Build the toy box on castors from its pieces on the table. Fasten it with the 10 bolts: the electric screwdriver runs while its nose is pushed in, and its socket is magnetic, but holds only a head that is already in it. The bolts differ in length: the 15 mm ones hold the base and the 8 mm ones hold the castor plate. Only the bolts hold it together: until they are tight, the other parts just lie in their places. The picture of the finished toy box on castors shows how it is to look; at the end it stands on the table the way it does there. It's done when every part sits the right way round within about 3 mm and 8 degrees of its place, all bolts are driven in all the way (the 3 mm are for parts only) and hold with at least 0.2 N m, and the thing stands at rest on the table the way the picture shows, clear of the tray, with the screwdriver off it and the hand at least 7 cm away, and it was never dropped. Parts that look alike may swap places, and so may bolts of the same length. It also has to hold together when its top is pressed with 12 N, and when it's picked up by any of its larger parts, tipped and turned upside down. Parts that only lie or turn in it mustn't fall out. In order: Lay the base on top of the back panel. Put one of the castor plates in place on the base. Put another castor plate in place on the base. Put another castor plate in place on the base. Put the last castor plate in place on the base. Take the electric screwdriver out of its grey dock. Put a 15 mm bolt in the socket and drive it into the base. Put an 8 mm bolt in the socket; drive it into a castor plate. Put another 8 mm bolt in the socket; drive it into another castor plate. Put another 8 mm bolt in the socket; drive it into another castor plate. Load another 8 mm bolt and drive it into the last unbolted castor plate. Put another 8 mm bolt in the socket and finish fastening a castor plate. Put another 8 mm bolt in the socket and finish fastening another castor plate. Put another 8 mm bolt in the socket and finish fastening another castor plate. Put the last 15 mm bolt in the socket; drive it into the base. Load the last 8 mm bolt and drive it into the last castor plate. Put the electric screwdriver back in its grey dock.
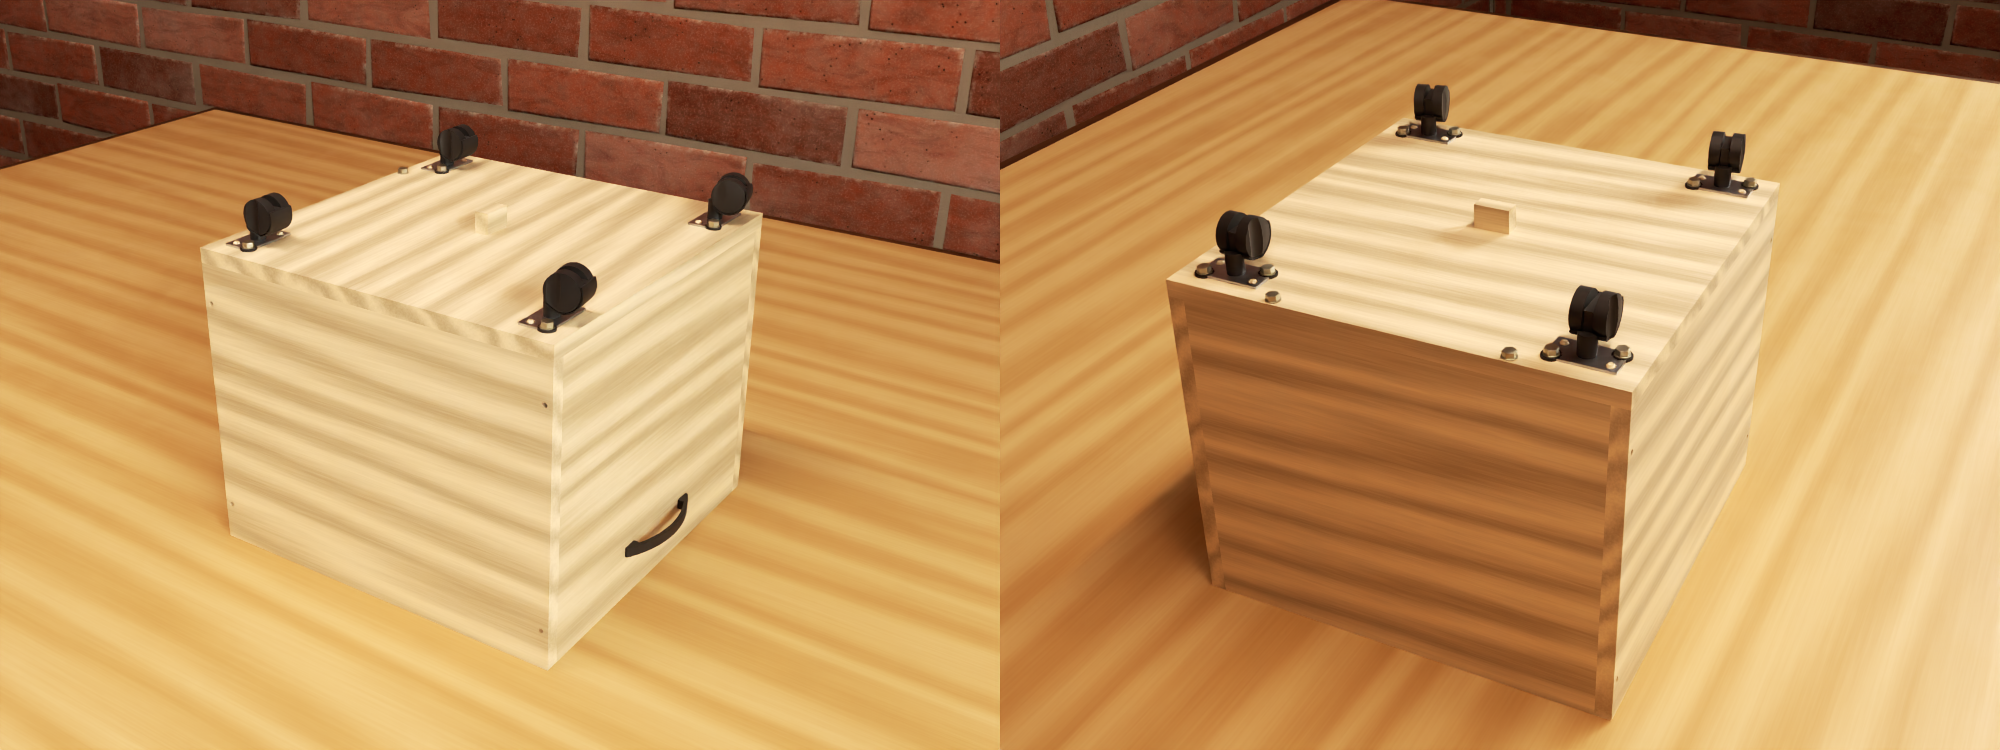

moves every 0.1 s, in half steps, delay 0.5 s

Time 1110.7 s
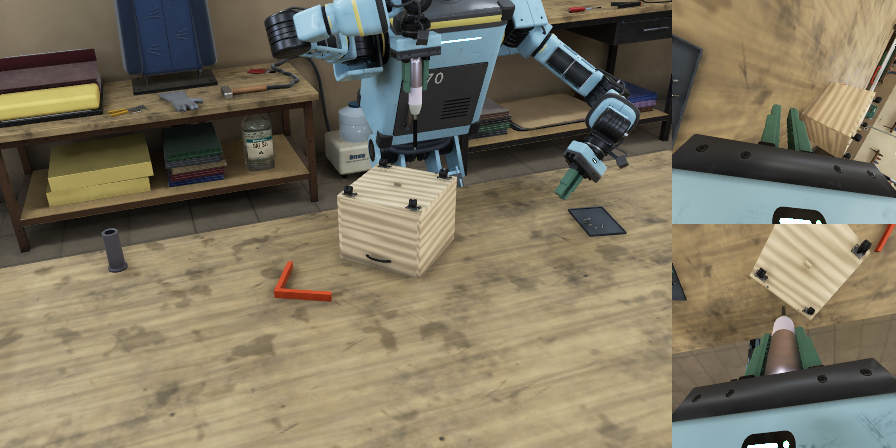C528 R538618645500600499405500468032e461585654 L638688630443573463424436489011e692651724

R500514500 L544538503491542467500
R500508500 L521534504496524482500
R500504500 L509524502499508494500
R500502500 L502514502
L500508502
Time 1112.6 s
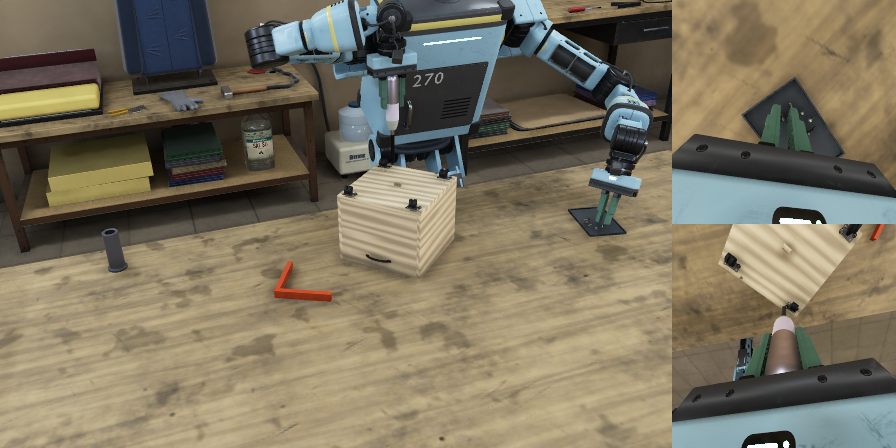C528 R529629648500600500405500468032e454591657 L663707631474593472426500568011e694646721

hold
hold
hold
hold
hold
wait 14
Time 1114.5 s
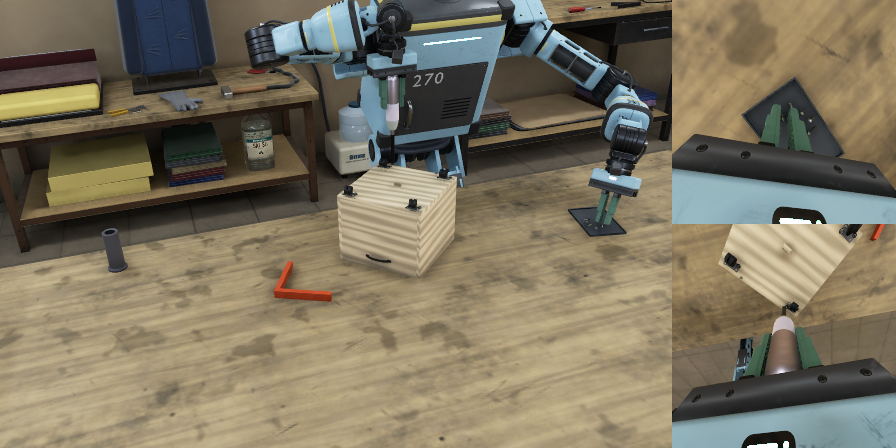C528 R529629648500600500405500468032e454591657 L663707631474593472426500568011e694646721

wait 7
R496500501
R492502500
R492502500
R494500499
R496500499
hold
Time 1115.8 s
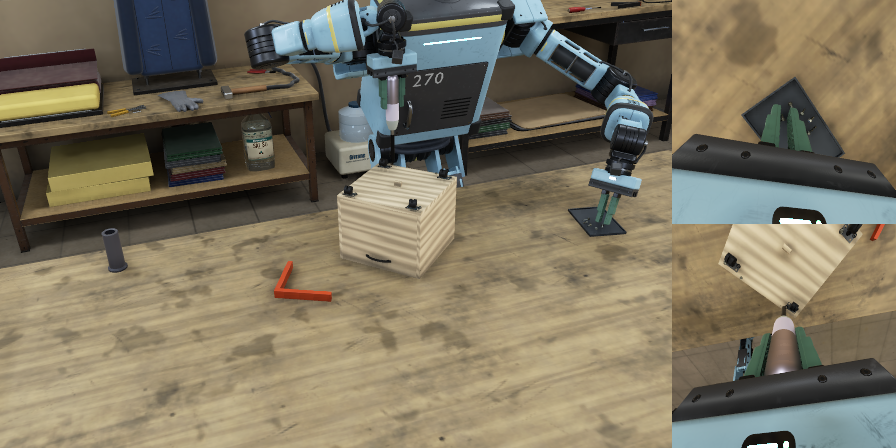C528 R529629648500600500405500468032e454591657 L663707631474593472426500568011e694646721

R500500500
R500500500
R500502500
R500502500
R498500502
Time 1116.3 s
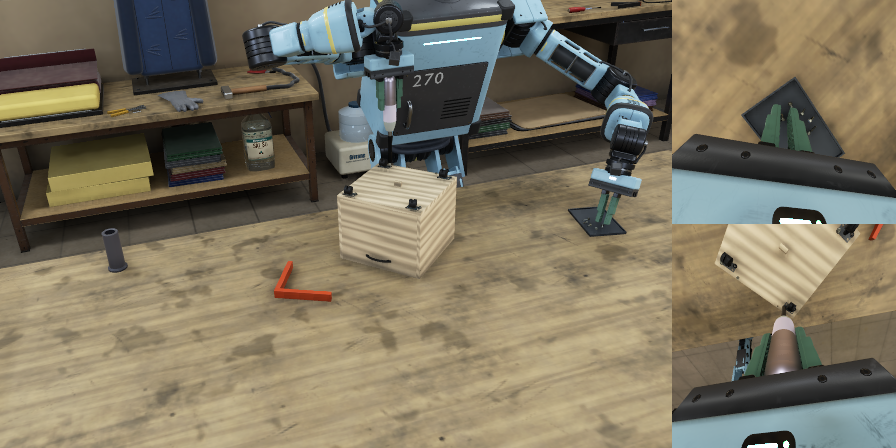C528 R527630648500600500405500468032e453592658 L663707631474593472426500568011e694646721

R499500504
hold
hold
R500500502
R500502502
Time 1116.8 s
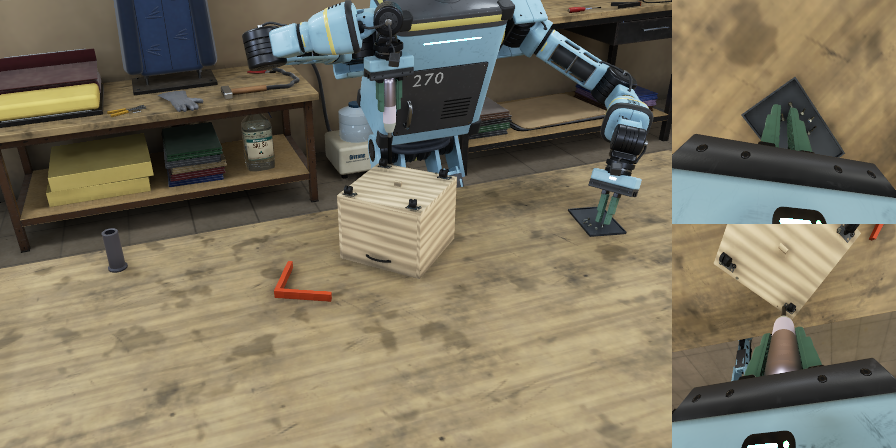C528 R527630648500600500405500468032e453592659 L663707631474593472426500568011e694646721

hold
R502502500
R502504500
hold
hold
hold
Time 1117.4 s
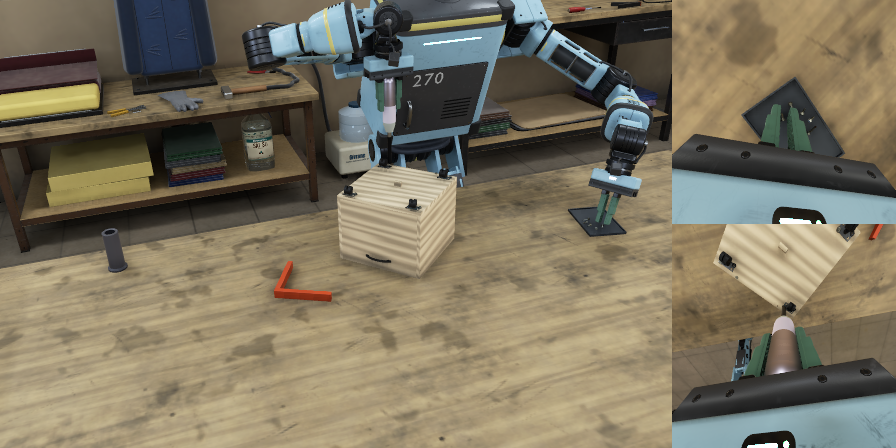C528 R527630648500600499405500468032e452592659 L663707631474593472426500568011e694646721

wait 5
R502500500
R502498500
hold
R498498498
R500498498
R502498500
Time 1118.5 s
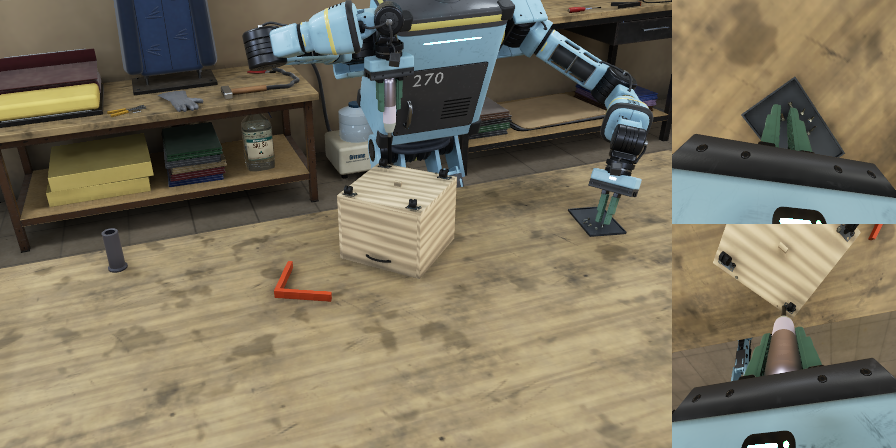C528 R528630648499600499405499468032e453592658 L663707631474593472426500568011e694646721

R504496501
R505496503
hold
R503498503
R501498504
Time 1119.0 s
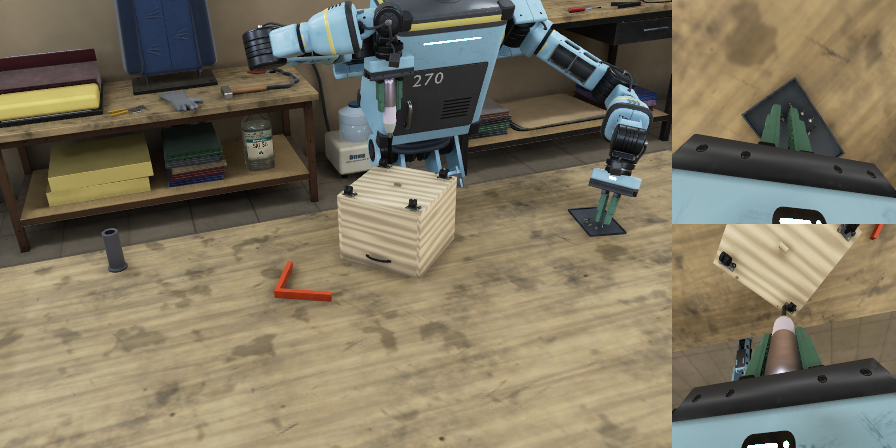C528 R528631648500600500405500468032e453592658 L663707631474593472426500568011e694646721

R498498502
R496498501
R496498501
R498498498
R499498496
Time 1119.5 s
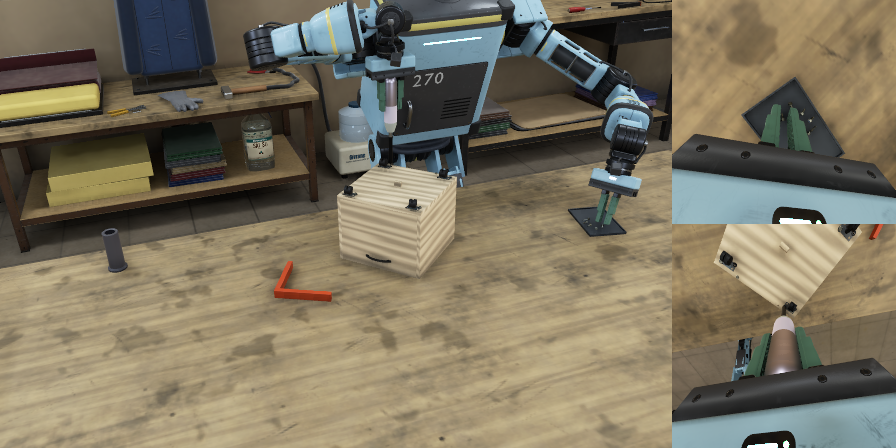C528 R528630648499600499405499468032e454592658 L663707631474593472426500568011e694646721

R501500496e500494502
Le502498500
R502500500e502494500
R501506504
hold
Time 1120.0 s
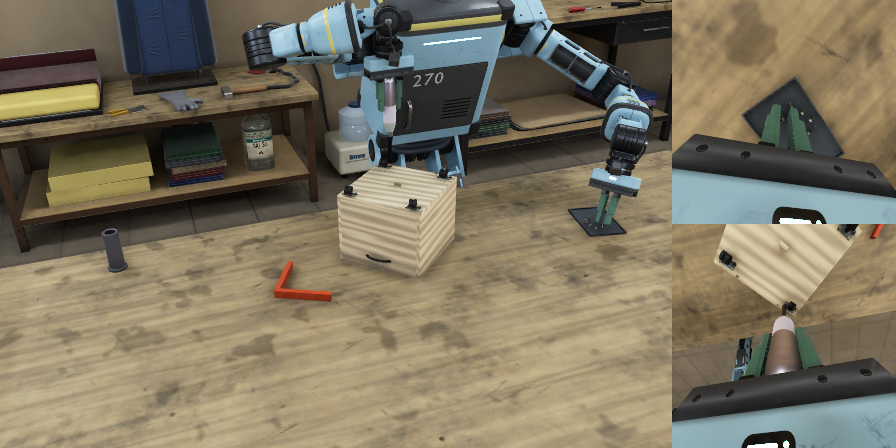C528 R527630648500600500405500468032e453592658 L663707631474593472426500568011e694646721

R500506502
hold
R500504502
hold
hold
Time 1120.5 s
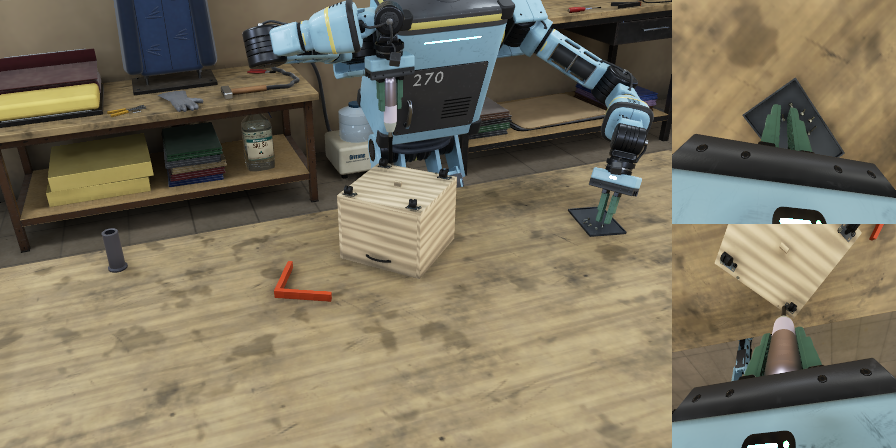C528 R528631648500600499405500468032e453591659 L663707631474593472426500568011e694645721

hold
hold
hold
R502494502
R502492502
R502492500
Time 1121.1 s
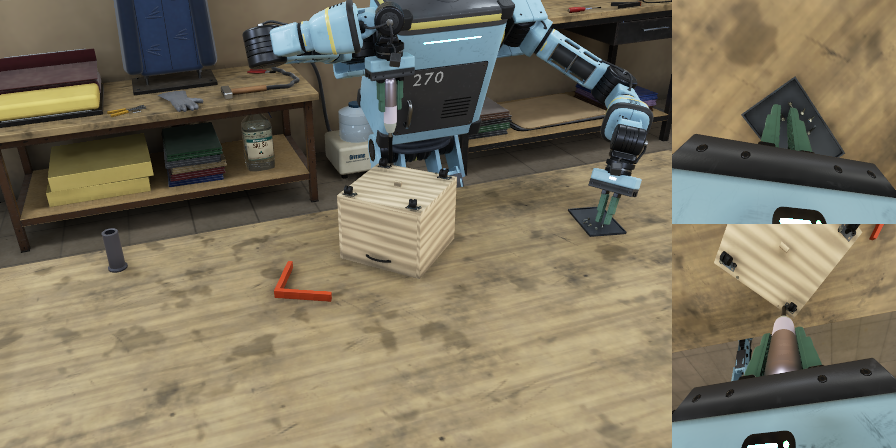C528 R528631648500600499405500468032e453591658 L663707632474593472426500568011e694645721

R500494498
hold
R498498498
hold
R498500500
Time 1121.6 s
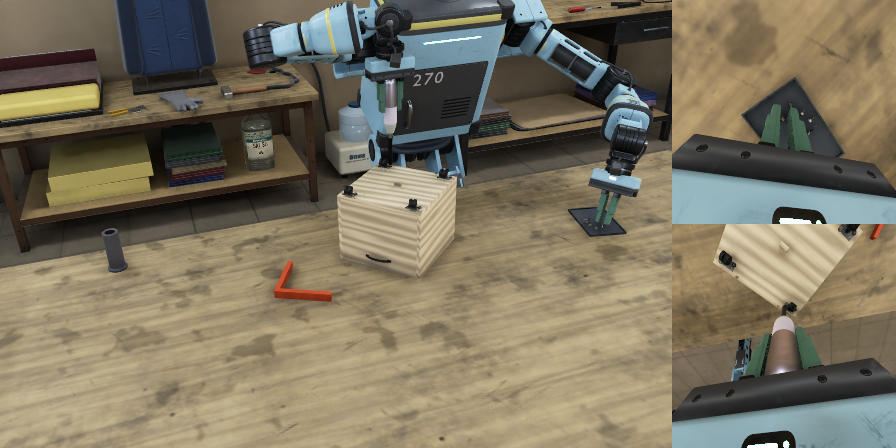C528 R528631648500600500405499468032e453591658 L663707631474593472426500568011e694645721

R498500502
R501498504
hold
R503498503
hold
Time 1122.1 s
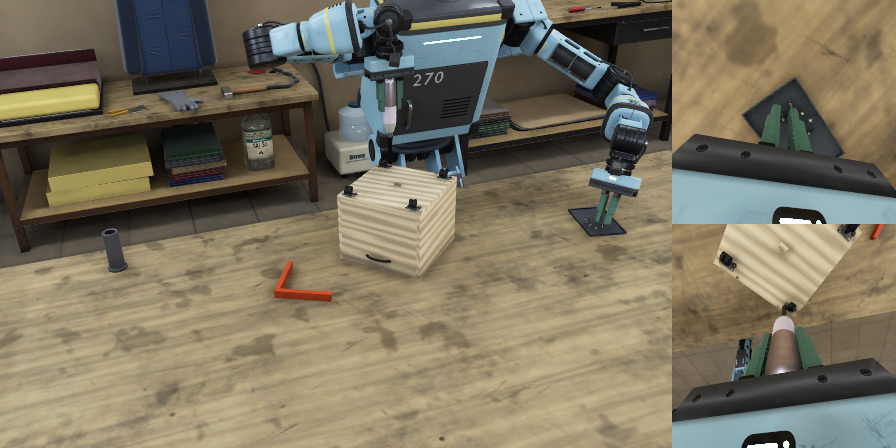C528 R528631648500600500405500468032e453591659 L663707631474593472426500568011e694645721

R502498502
hold
R502498500
R500498498
hold
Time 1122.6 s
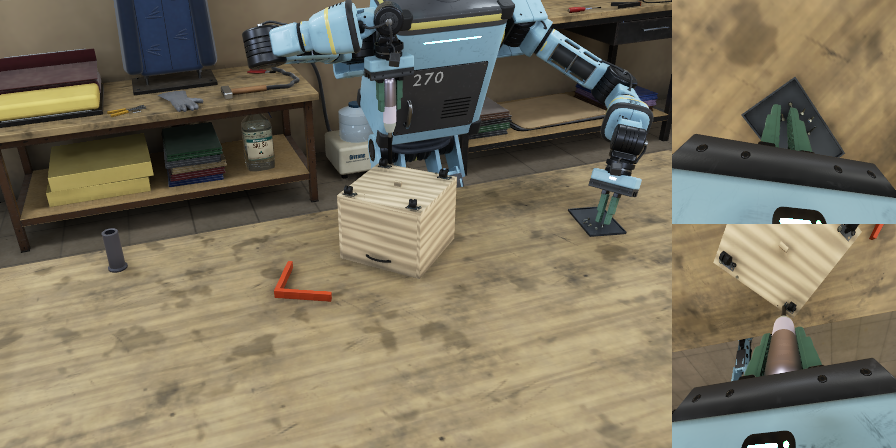C528 R528631648500600499405500468032e453591659 L663707631474593472426500568011e694645721

R498498500
R498500500
hold
R500500500
hold
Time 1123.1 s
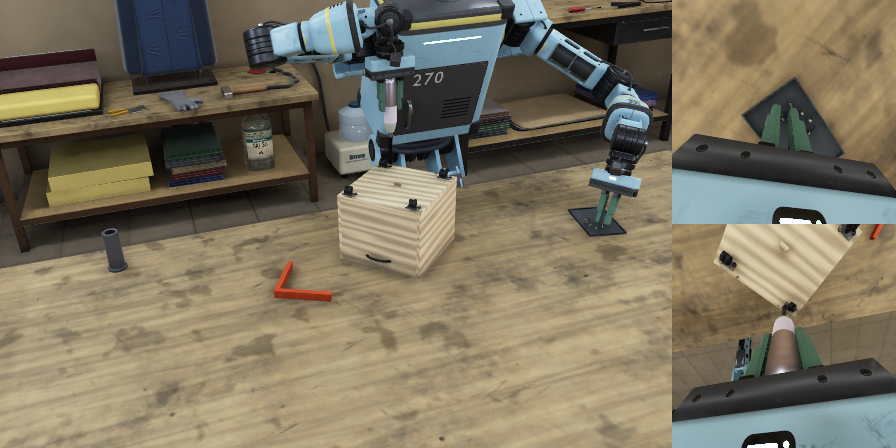C528 R528631648500600500405500468032e453591658 L663707631474593472426500568011e694645721

hold
hold
hold
hold
hold
hold
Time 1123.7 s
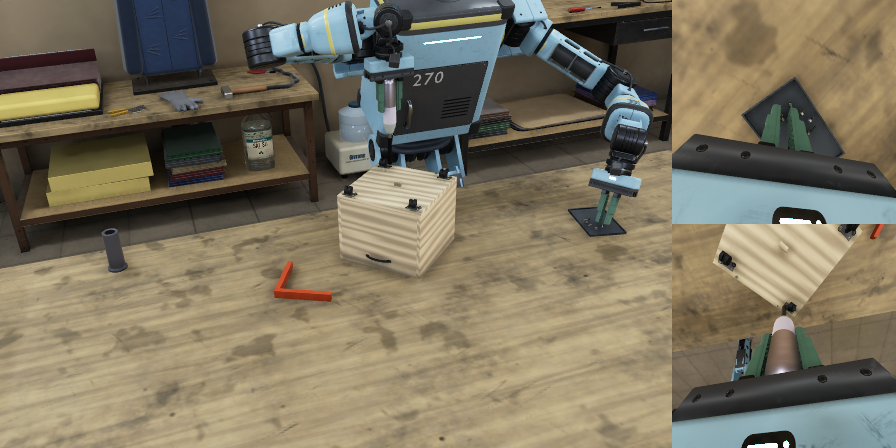C528 R528631648500600500405500468032e453592659 L663707631474593472426500568011e694645721

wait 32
R500500500
R500504500
R500506500 L498502500
R500506500 L498504500
R500508500 L498506500
R500510500 L500508500
R500510500 L500508500
R500510500 L500508500
R500508502 L500506500
L500506500
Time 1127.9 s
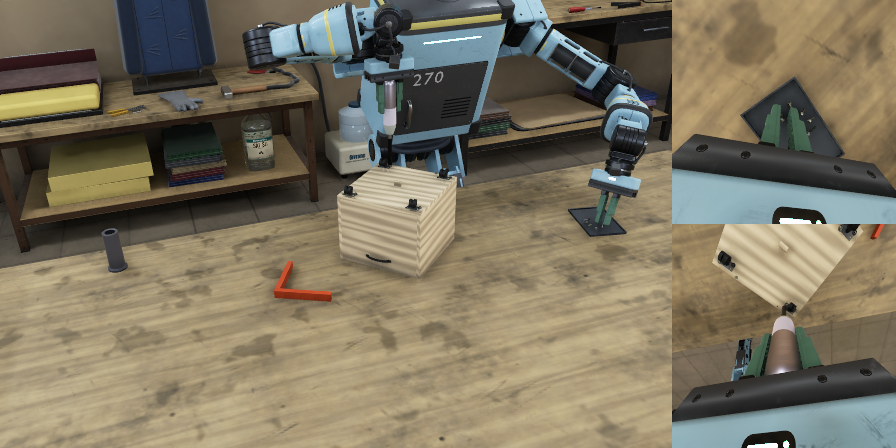C528 R528632648500600500405500468032e452592659 L663708632474593472426500568011e693646721

L502506498
hold
L500502500
R500508500
L498500500500500500489
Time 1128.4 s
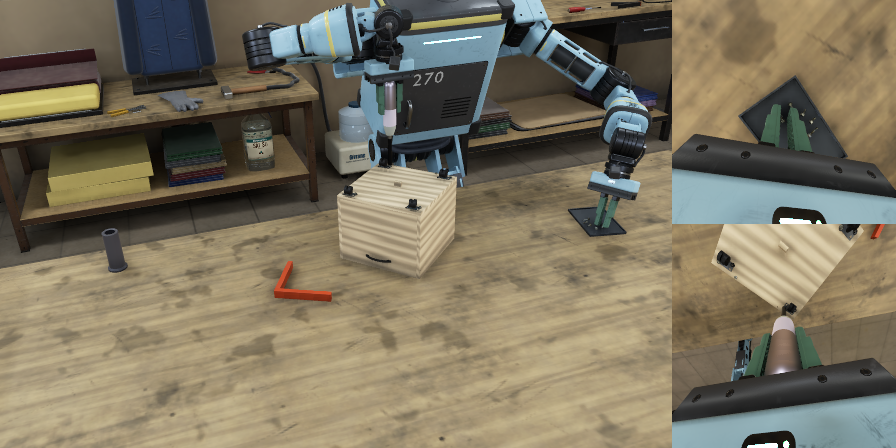C528 R528632648500600499405500469032e453592659 L663710632474593472426500568011e693646721

hold
L500500500
hold
hold
R500508500
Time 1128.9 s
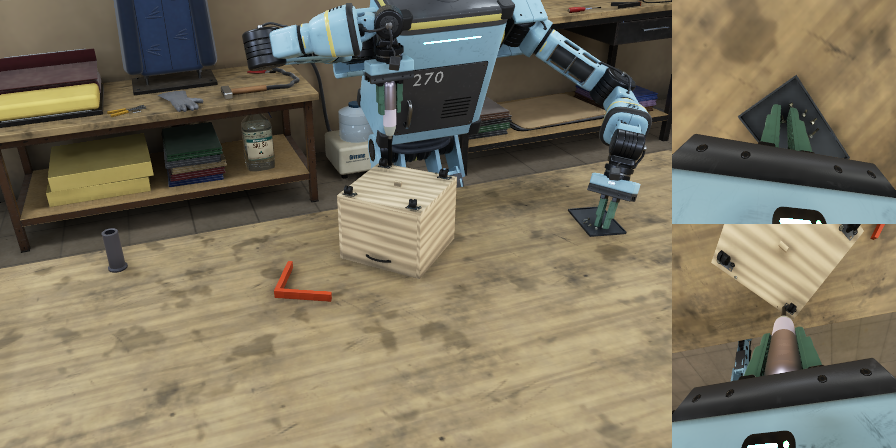C528 R528633648500600499405500468032e452592659 L663710632474593472426500568009e693647721

hold
L500498500
L502496502
L503496503
L503498505
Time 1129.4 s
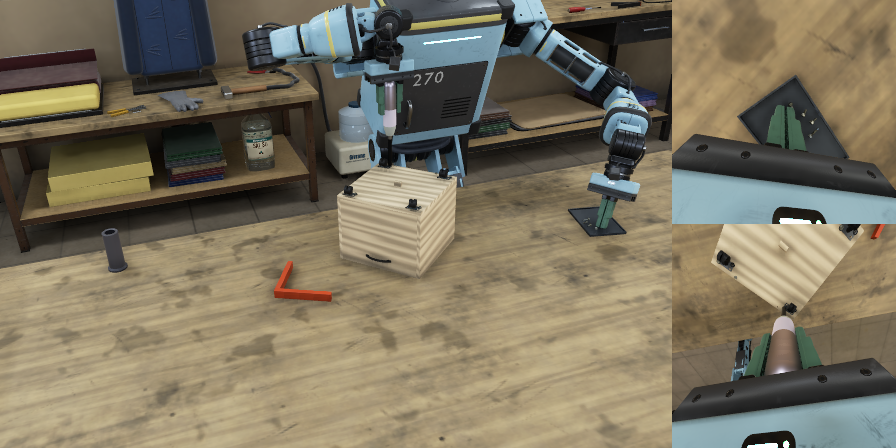C528 R528633648500600499405500468032e452592659 L663710632474593472426500568002e693647721

L506502507
L505502505
L502502502
L502502498500500500514
L502502498500500500505
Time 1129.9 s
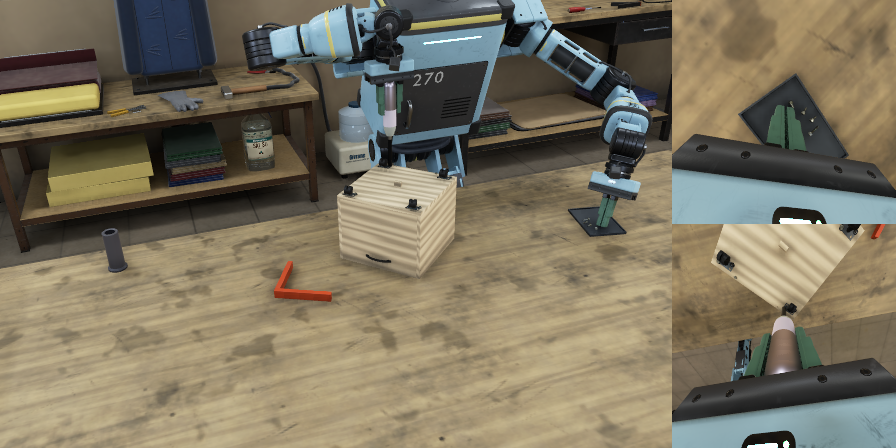C528 R528633648500600499405500468032e452593659 L663710632474593472426500568002e693646722

L500502500503500495500
L500502500514500487500
L500502500523500481500
L502504500526500478500
L502504500526500476500
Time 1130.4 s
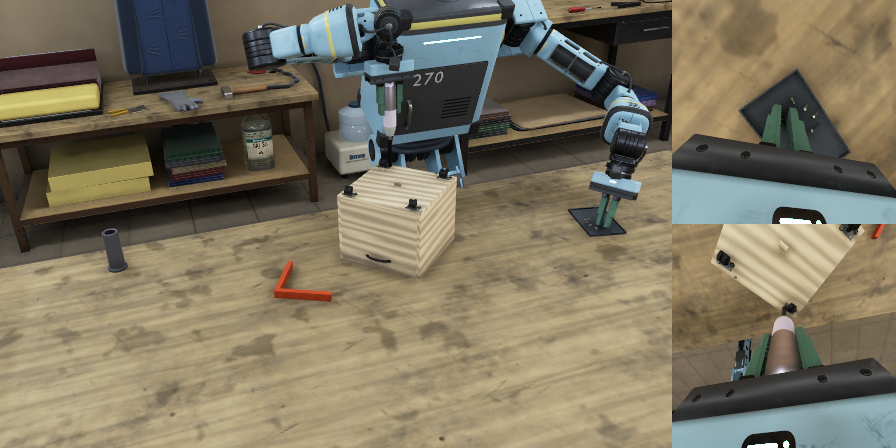C528 R528633648500600500405500468032e452593659 L664710633474593472426500568007e694646723

L500504500524500477500
L500504500520500479500
L500502502512500489500
L502502502
L505502503
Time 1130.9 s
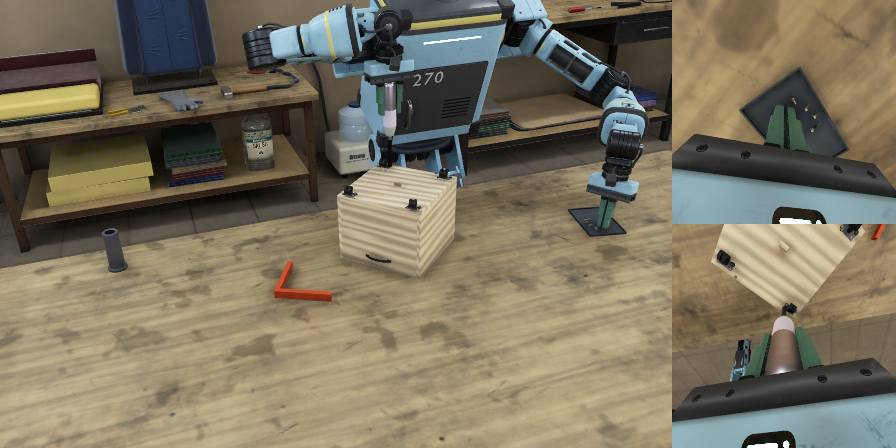C528 R528633648500600500405500468032e452593659 L665711633490599490426499568004e689644712

L507502503
hold
hold
L500502500500500500495
hold
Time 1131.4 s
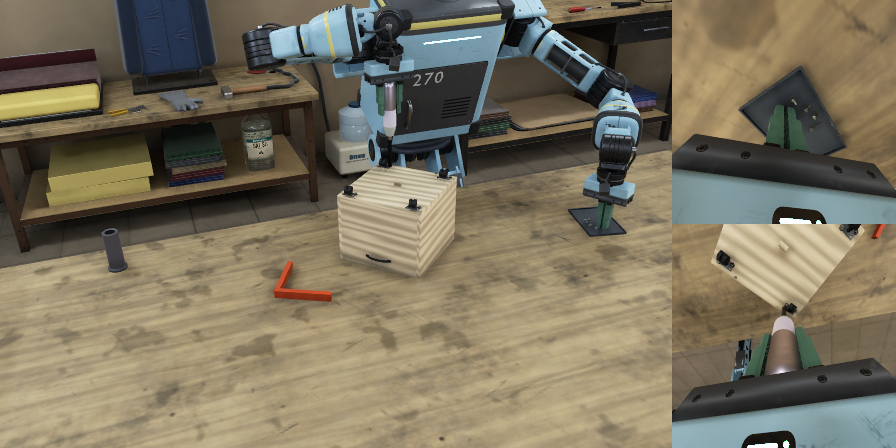C528 R528633648500600499405500468032e452593659 L665711634499600500426500568004e685643707

hold
hold
hold
hold
hold
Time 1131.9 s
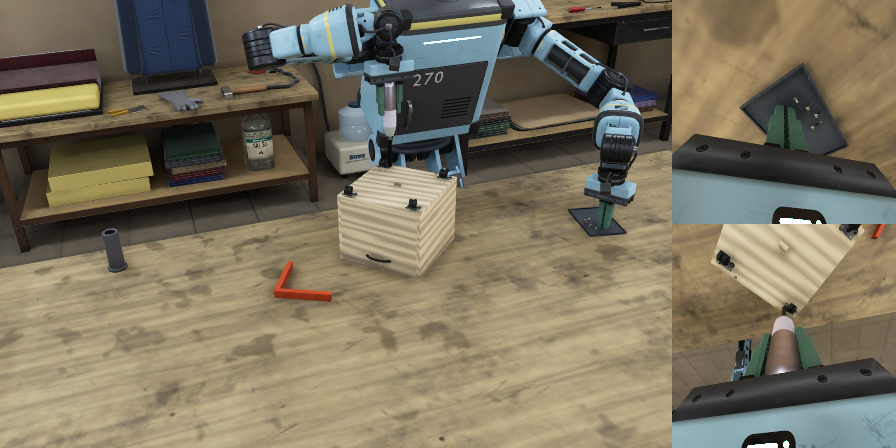C528 R528633648500600499405500468032e452593659 L665711634499600500426500568002e685643707

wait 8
L500496498
R498504500 L498478498
R498500500 L489462496499492504500
R498500502500496500500 L464458493495466517500
R498500502500492500500 L437460493494440530500
L421458492494422540500
R500500500 L412456492500416547500e507522523
R500498500 L409454495507414554500
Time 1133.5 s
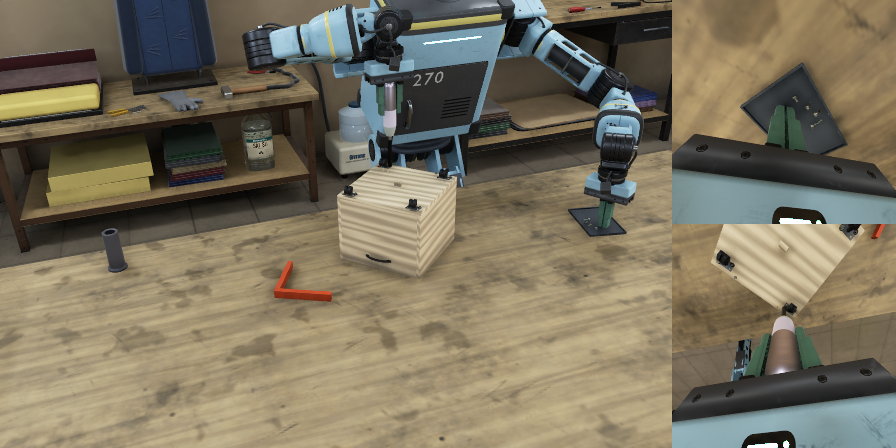C528 R527633648500600500405500468032e452593659 L665708634499600499426500567002e686642707

R500496500 L407450495512416557500
R500494502 L407450493519420559500
R500492502 L407452493525424562500
R500490502 L409450493532428565500
R500488500 L409448495537434568500e476538513
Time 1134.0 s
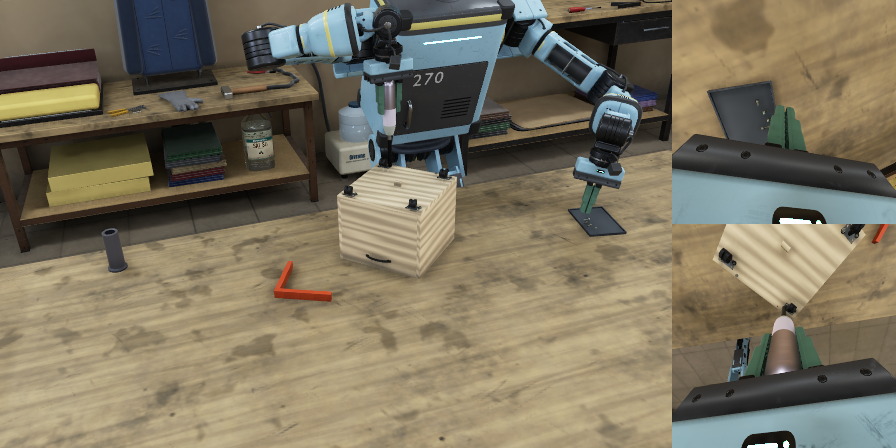C528 R527632648500600499406500465032e452593659 L646697632470594487405471511002e687647712

R500488498 L409446497541440569500
R500482498 L411446494547446570500
R502470500500502500500e506480499 L415444494552452573500
R506456501500504500500 L419446493552458573500
R516440499500504500500 L425450493551466567500
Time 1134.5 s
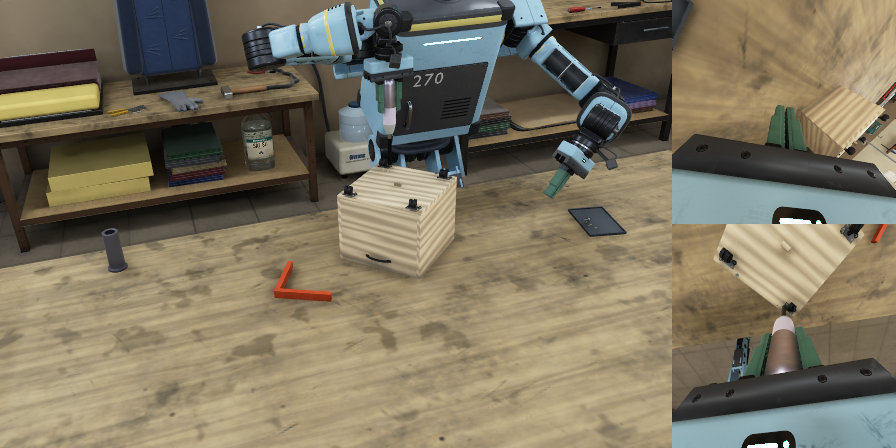C528 R527631648500600500406500465032e452592659 L621683630436571472452434442002e682657717

R531442493500504502500 L434464498547476559500
R559460479500504500500 L454470495534484544500e465532501
R584486470500502500500e577472457 L471482498522492528500
R599500465 L484490499514496517500
R601500466 L491488498506498511500
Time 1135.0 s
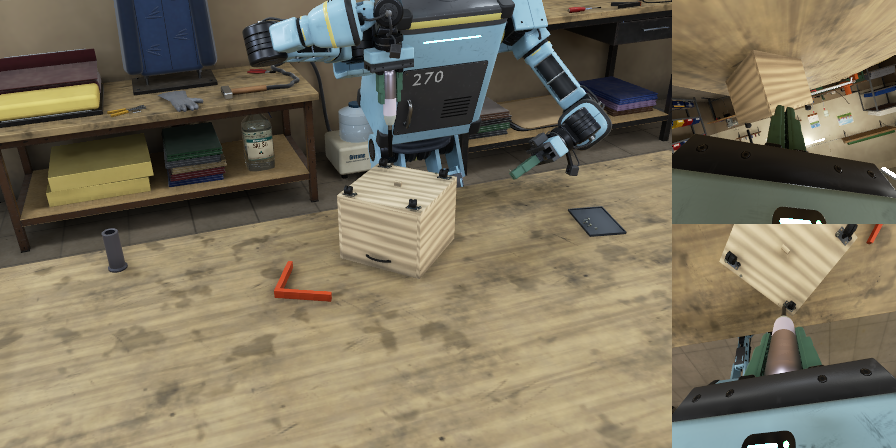C528 R528623648500600500406500467032e455587658 L598668628415536462525464410002e670668719

R595508468 L496500499503498505500
R593504466e586488474 L496498499503500503500
R593502464 Le502506498
R595500464e593492484
R593504466 Le504506499
